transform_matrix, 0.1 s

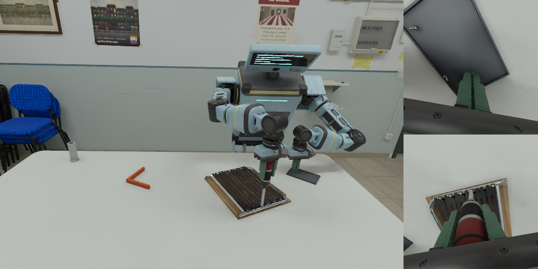R 650 -137 180, 0 0 -100, 39 -92 0, 37. L 337 121 15, 0 -1 -100, 13 -99 1, 2. Base. Camera 1411 -408 654, -92 2 -38, 1 100 2
right matrix: 0.919 0.394 -0.004 0.650 0.394 -0.919 0.003 -0.137 -0.002 -0.005 -1.000 0.180; gripper: 0.037
left matrix: 0.992 0.127 -0.002 0.337 0.127 -0.992 -0.006 0.121 -0.003 0.005 -1.000 0.015; gripper: 0.002
base: 0.000 0.000 0.000

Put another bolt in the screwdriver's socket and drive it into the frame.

right matrix: 0.919 0.394 -0.002 0.649 0.394 -0.919 0.003 -0.137 -0.001 -0.004 -1.000 0.176; gripper: 0.027
left gripper: 0.003
